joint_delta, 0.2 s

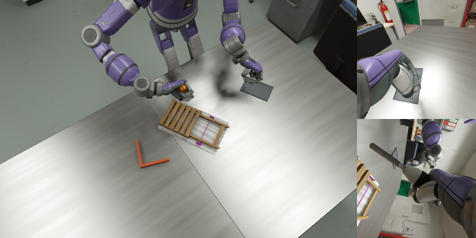R joints 5 65 -3 107 -28 37 11, 461 -263 191, 90 29 -33, -24 96 17, 0, tips 36 65 102, 20 37 70, 5 35 70, -9 32 64. L joints 37 3 -37 107 -28 -98 92, 494 56 98, 31 -20 -93, -56 -83 -1, 0, tips 18 -41 106, 20 -53 107, 7 -45 63, -10 -43 56. Torso joints 458. Base. Camera 899 -590 1100, -39 22 -89, 55 84 -3

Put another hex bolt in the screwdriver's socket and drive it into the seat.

R535473493501509511499500t498506496i502508485m500510487r499512490 L494559461553571599526500t501496498i501505497m500500500r500500501
